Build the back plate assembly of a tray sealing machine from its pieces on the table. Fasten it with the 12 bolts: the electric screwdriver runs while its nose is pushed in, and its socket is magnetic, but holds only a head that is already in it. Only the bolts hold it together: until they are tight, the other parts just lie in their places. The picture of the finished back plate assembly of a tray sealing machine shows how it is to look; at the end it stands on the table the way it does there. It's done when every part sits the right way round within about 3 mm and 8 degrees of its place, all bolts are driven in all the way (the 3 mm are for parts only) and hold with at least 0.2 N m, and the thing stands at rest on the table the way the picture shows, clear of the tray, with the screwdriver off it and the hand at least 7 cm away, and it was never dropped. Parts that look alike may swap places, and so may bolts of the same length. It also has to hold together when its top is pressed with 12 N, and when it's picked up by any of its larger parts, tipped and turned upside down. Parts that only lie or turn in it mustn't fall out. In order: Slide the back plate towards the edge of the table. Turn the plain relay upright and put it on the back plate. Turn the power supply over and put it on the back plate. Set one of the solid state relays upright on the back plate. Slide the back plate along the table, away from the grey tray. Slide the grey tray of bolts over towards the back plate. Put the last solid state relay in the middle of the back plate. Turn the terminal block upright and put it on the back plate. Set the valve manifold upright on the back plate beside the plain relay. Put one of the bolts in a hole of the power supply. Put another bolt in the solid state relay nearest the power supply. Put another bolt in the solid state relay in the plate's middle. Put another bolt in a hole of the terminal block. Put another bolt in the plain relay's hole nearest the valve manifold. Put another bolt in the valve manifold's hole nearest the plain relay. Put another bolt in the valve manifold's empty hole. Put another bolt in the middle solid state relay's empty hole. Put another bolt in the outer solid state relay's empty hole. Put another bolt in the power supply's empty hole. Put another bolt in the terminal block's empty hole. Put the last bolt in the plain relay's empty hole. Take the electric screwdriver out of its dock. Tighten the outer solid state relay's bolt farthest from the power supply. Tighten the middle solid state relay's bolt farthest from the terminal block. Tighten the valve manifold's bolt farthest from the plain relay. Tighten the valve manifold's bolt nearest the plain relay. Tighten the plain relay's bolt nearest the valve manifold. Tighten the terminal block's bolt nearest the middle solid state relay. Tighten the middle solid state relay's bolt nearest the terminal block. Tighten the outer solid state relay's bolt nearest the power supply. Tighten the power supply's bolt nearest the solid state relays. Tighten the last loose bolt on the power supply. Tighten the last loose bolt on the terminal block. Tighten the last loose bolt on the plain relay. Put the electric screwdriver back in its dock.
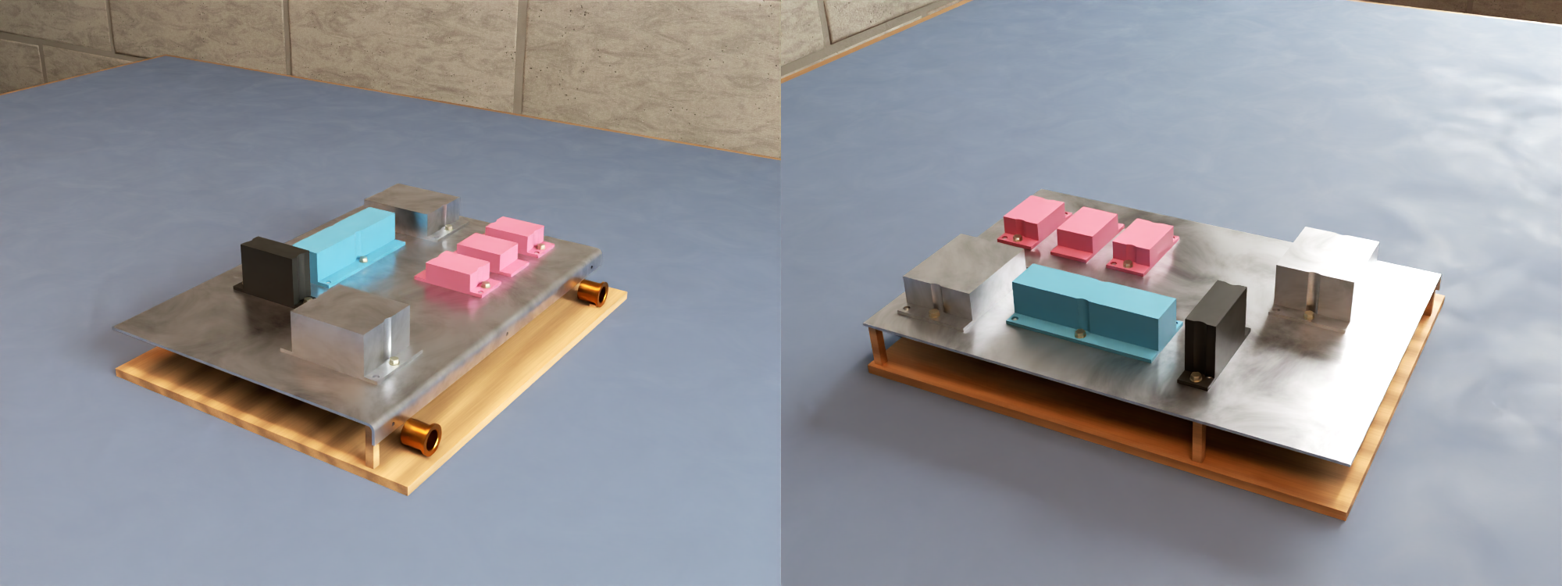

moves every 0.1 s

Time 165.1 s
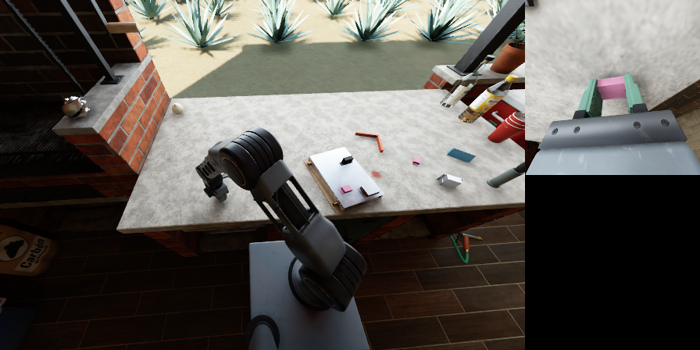C554 R453677345500600500574500432037e495566305 E496554

R534489499500493500500
R541490500500491500500
R544491500500491499500
R544492500500491499500
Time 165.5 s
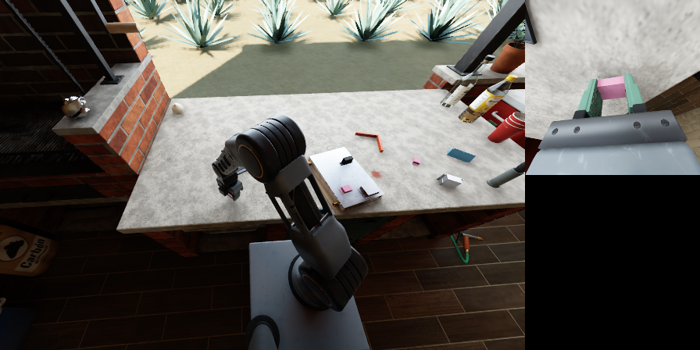C554 R469672345500600500581500442037e505557304 E496554

R544493499499490500500
R545492499499490500500
R545492499500491499500
R545492498500491499500
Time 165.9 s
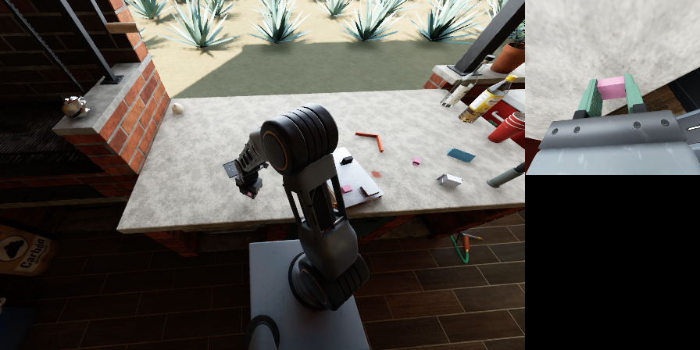C554 R489669345500600500589500454037e516551302 E496554

R544492498500490499500
R544492499500490500500
R544492499500491500500
R545492499500491499500
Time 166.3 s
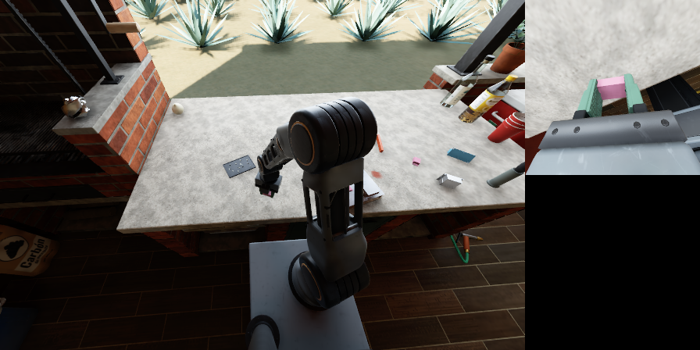C554 R508665344499600500595501468037e526546299 E496554

R545492499500490499500
R545493499500490499500
R545495500500491499500
R545498500500491499500
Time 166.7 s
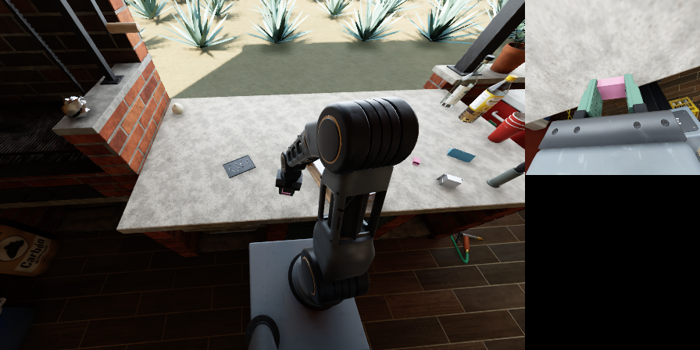C554 R527662344499600500598501482037e535543295 E496554

R545499500500490499500
R545499500500490499500
R545499500500490500500
R546499500500490500500
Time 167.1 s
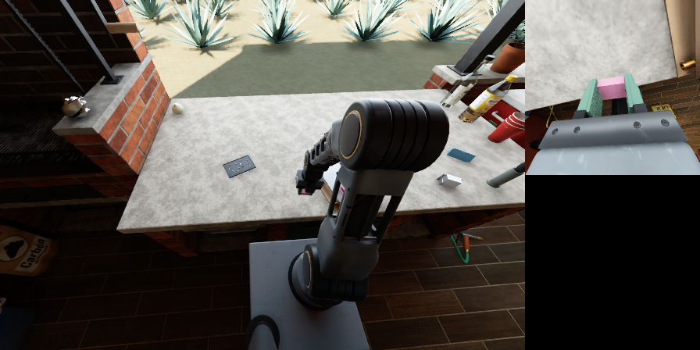C554 R547662344499600500600501497037e543543295 E496554

R547500500500491499500
R546500499500491499500
R546500499500490499500
R546500499500490499500
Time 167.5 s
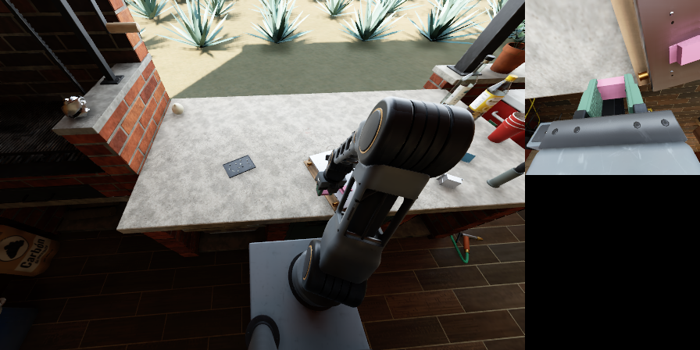C554 R564662343499600500600501510037e551544295 E496554

R546500500500490499500
R546500500500490499500
R546500500500491499500
R540501500499492499500
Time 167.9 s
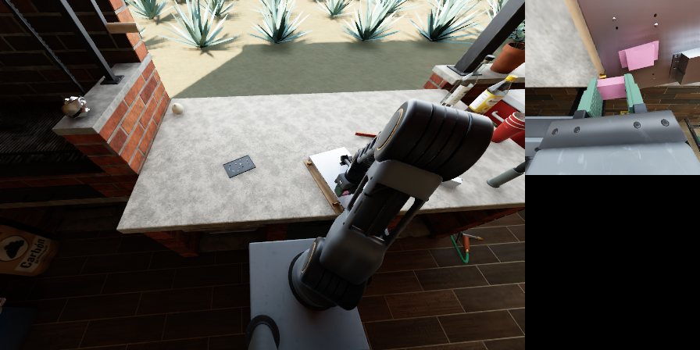C554 R587662343499600500597501526037e560546296 E496554

R532503500499493499500
R521504501500496500500
R511504501500498500500
R505502501
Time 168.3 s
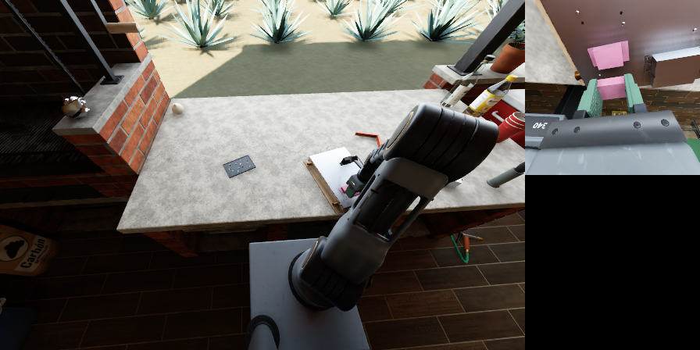C554 R596663343499600500594501533037e565549298 E496554

hold
R500500500
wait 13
R500501499
R500503498
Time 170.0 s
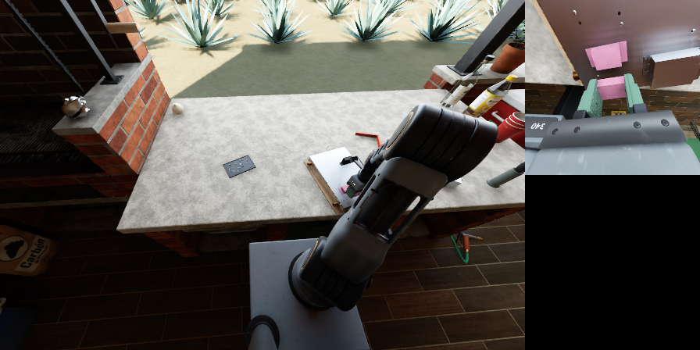C554 R597664343500600500594500533037e565549298 E496554

R500505498
R501505498501500500500
R501505498
R500505498
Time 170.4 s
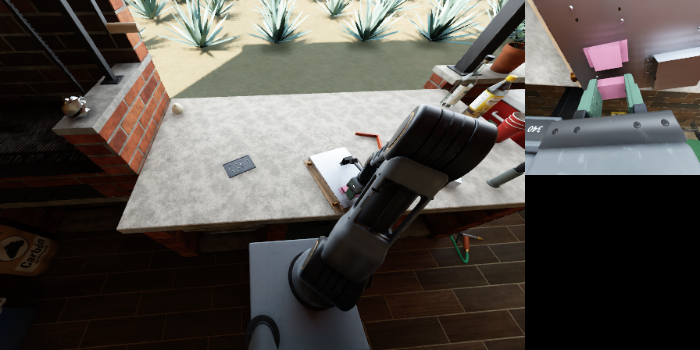C554 R597666342500600501594500533037e566550299 E496554

R500506499
R500506499
R500505499
R500505499
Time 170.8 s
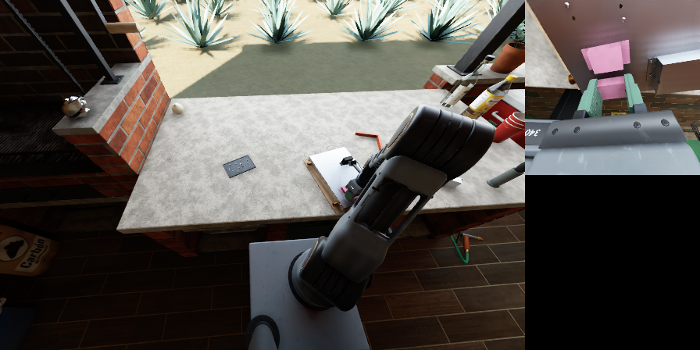C554 R597668342500600501594500533037e567551300 E496554

hold
R501502500
R500502500
R500503500
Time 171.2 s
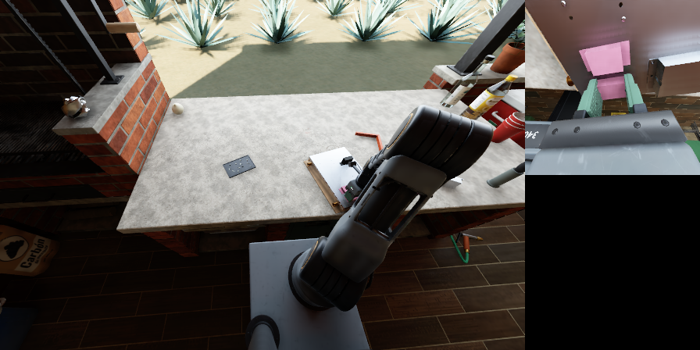C554 R597670341500600501594500533037e568551301 E496554

R500503500
R500500500
hold
hold
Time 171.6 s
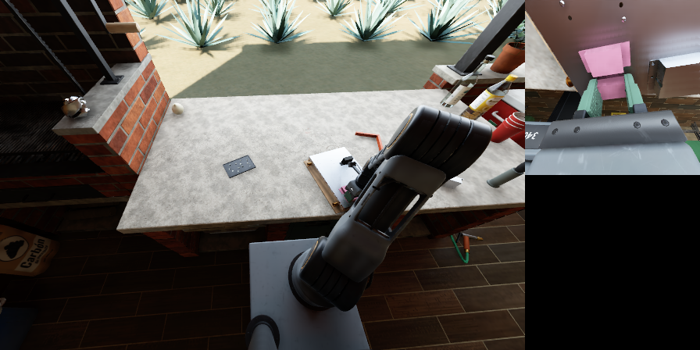C554 R597670341499600501594500533037e568552301 E496554

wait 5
R500499500500500499500
R499500500
R499501500
R499502499500498500500
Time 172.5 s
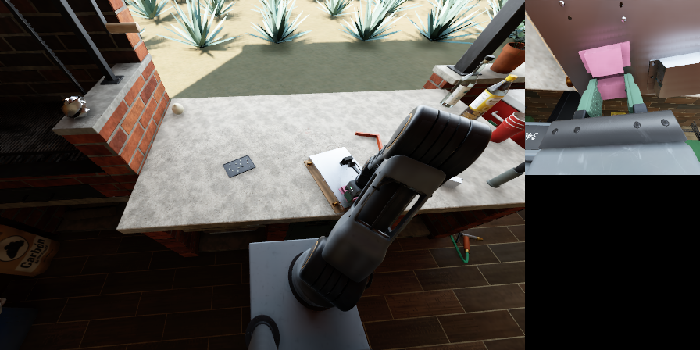C554 R597670342500600500594500533037e568552301 E496554

R499503499
R500503499
R501503499
R501503500500501500500
R501503500500502500500
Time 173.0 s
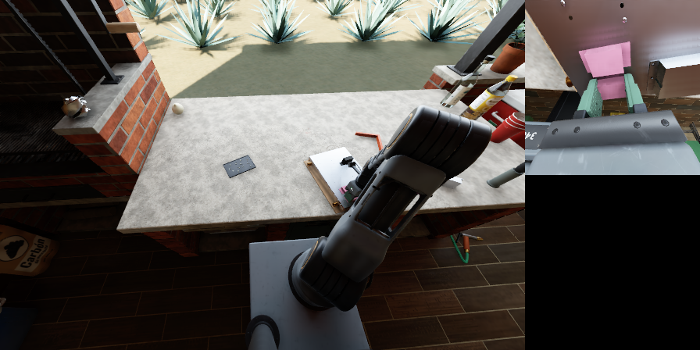C554 R597670342500600500594500534037e568552301 E496554

R500503501500503500500
hold
hold
R499503500
R500503500500499500500
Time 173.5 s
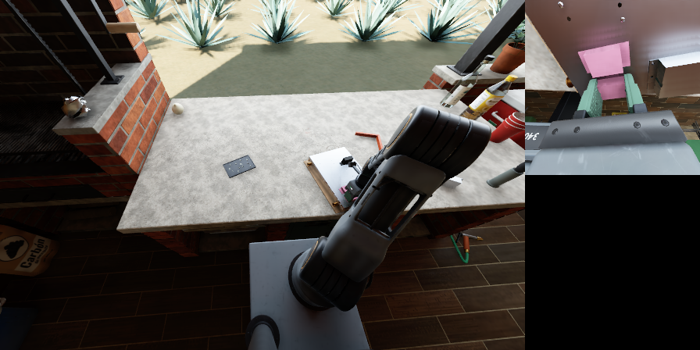C554 R597670342500600500595500532037e568552301 E496554

hold
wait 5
R500503500500500500514
hold
hold
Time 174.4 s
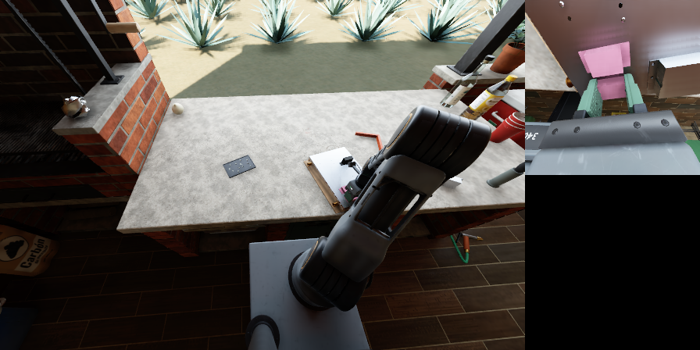C554 R597670342500600500595500533037e568552301 E496554

hold
hold
hold
R500501500500500500516
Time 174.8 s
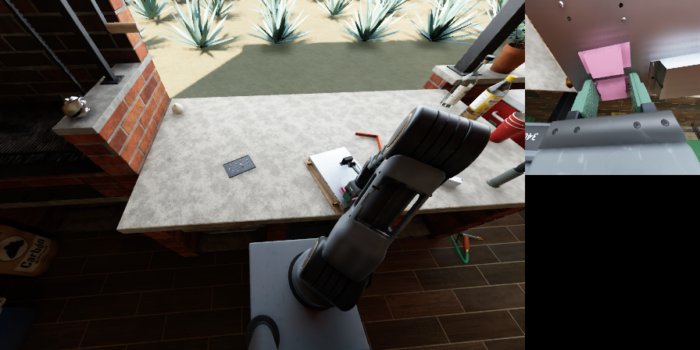C554 R597671342500600500595500533055e568552302 E496554

R500499500
R500496500
R500493500
R500491499
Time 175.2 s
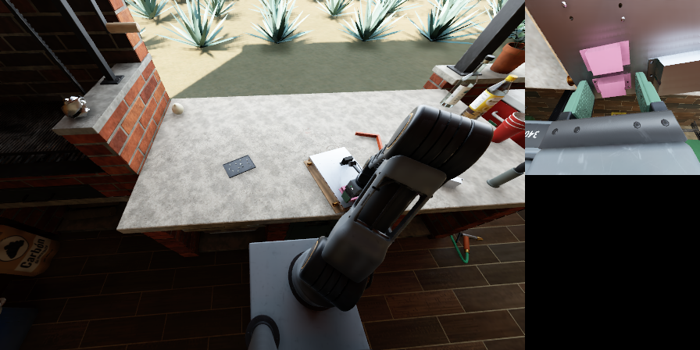C554 R597669341500600500595500533067e567551301 E496554

R500492499
R500493500
hold
R500499500
